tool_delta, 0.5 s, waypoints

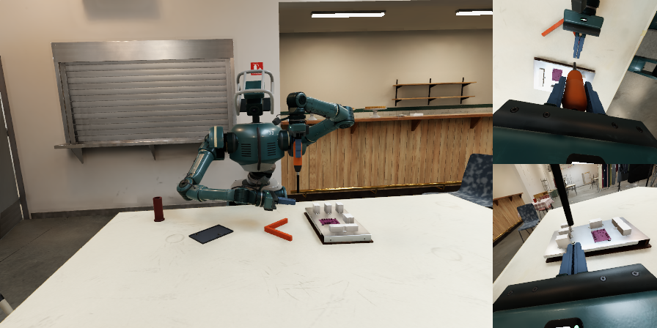R 175 369 1129, 98 17 7, 7 0 -100, 2. L 196 169 1127, 0 100 0, -1 0 100, 34. Base. Camera 467, -1 18 98, 100 4 0

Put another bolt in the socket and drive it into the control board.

R500500504500500500498 L508503512500500500466 B500500500
